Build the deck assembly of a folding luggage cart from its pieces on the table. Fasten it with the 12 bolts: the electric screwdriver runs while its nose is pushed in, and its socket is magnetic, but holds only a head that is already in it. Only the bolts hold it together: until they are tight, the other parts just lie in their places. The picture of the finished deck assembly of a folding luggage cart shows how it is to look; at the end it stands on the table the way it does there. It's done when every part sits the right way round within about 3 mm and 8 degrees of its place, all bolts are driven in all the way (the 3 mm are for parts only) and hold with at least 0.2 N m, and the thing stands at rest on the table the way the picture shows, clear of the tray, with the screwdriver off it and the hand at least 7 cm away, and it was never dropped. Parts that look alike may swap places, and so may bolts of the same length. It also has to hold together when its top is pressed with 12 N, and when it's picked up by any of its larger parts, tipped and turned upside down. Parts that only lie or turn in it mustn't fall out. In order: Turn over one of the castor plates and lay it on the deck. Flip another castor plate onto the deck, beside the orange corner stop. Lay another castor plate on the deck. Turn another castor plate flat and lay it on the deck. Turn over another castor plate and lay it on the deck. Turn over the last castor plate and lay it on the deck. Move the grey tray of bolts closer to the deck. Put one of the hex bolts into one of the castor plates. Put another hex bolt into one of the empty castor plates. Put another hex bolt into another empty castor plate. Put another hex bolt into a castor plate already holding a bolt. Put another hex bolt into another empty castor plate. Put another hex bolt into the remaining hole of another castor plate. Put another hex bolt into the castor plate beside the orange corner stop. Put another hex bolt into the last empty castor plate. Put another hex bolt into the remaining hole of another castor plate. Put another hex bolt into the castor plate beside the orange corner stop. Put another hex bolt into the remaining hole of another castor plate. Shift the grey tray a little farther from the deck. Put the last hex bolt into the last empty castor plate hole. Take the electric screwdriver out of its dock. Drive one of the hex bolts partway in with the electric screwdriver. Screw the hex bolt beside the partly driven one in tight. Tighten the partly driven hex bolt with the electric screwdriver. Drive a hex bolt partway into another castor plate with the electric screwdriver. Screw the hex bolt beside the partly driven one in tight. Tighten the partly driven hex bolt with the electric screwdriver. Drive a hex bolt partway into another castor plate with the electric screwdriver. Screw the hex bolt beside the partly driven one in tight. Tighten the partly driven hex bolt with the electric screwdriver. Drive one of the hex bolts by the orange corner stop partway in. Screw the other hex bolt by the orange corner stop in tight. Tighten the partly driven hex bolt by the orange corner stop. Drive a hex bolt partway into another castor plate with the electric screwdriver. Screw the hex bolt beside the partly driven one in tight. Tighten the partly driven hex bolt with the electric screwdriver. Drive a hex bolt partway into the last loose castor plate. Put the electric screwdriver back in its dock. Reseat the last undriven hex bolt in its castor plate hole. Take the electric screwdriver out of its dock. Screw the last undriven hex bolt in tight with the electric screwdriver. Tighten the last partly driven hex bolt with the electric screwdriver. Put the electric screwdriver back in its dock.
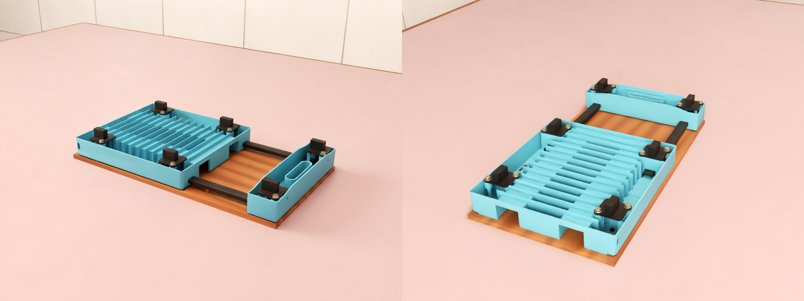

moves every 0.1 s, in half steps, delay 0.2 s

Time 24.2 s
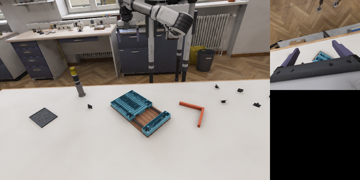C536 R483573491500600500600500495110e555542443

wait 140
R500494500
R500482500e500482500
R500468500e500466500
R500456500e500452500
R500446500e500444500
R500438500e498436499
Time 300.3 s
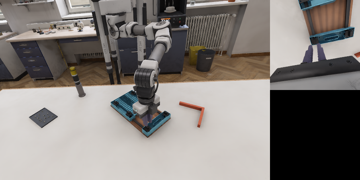C536 R504624357501600499575500566016e530550442

B512473500
B515468500
B517464500
R498500499 B518461500
B518461500
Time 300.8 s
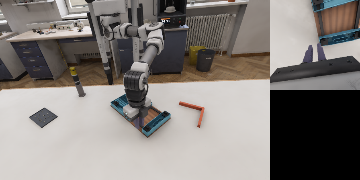C536 R491624352501600499575500566016e516550436

B518462500
B516466500
B513471500
B510477500
B507484500
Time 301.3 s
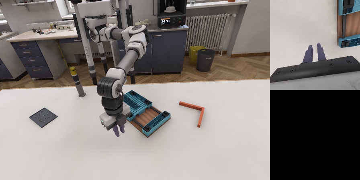C536 R470624344501600499575500566016e496550429

B504492500
hold
hold
hold
hold
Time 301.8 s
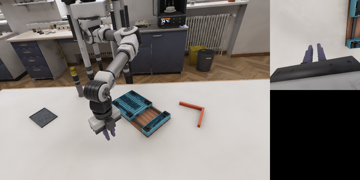C536 R464624341501600499575500566016e492550427

R500500500
hold
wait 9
R500500500500500500540
R496494502500500500540
R491486505500500500540
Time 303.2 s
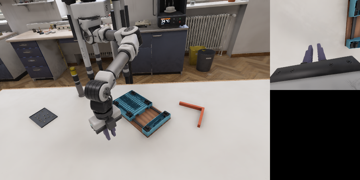C536 R465624342501600499575500566016e492550427

R473478514500498500540
R450476523500498500540
R428480533500496500540
R411486541500494500540
R405490545502492501540
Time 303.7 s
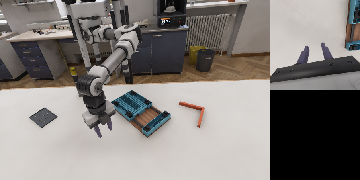C536 R455619346501600499574500567055e492546428

R402494546502492501540
R405496545502492501540
R405498545500494500540
R405500545500494500500
R405502545502494501500
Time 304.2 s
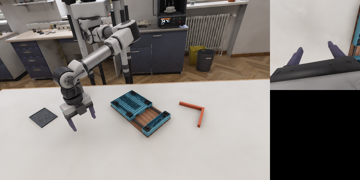C536 R429618358501600499569500572096e488542425

R403504544502494501500
R405504545502494501500
R405506545502494501500
R405506545499494502500
R405508545499494502500
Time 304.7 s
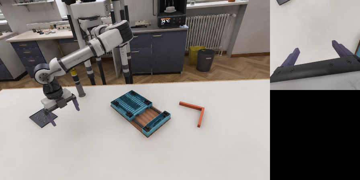C536 R404619371501600500565500576110e478541417

R403508544500494500500
R402508546502494501500
R403508547502494501500
R405510545502494501500
R406512544500494500500
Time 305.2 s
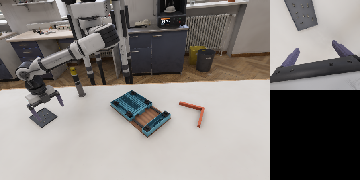C536 R378621383501600500560500580110e462541408

R411512541500494500500
R421510538500494500500
R439508530
R458506519500498503500
R477504509
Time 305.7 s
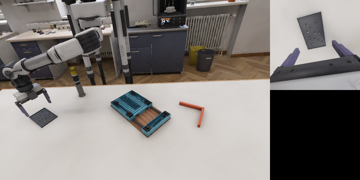C536 R357624393501600500556499583110e443543402

R491502505
R499500502
hold
hold
hold
hold
